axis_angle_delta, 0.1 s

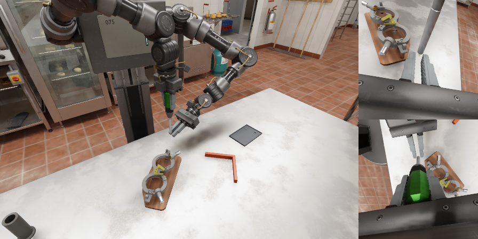R 401 80 243, 0 1 -100, 91 40 0, 33. L 397 91 87, 31 -86 -41, -94 -34 0, 12. Base. Camera 1018 -119 642, -75 29 -59, 38 93 -2

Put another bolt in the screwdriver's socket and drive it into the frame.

right position: 0.0 0.0 0.1; gripper: 0.1
left position: 0.0 0.1 -0.2
base: 0.0 0.0 0.0
